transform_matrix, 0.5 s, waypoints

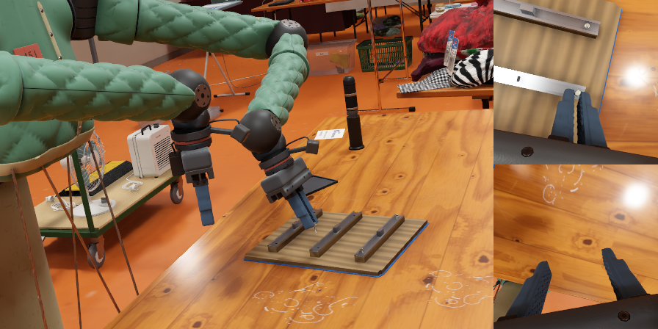R 600 -213 201, 0 0 -100, 50 -87 0, 60. L 697 29 81, 40 -4 -92, -17 -99 -3, 6. Camera 1190 -1274 635, -41 87 -29, 91 38 -15
right matrix: 0.866 0.500 0.002 0.600 0.500 -0.866 -0.003 -0.213 0.000 0.004 -1.000 0.201; gripper: 0.060
left matrix: 0.903 -0.166 0.396 0.697 -0.163 -0.986 -0.042 0.029 0.398 -0.026 -0.917 0.081; gripper: 0.006

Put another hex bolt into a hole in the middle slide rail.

right matrix: 0.866 0.501 0.002 0.599 0.501 -0.866 -0.003 -0.214 0.000 0.004 -1.000 0.201
left matrix: 0.902 -0.164 0.401 0.698 -0.160 -0.986 -0.042 0.028 0.402 -0.026 -0.915 0.063; gripper: 0.000
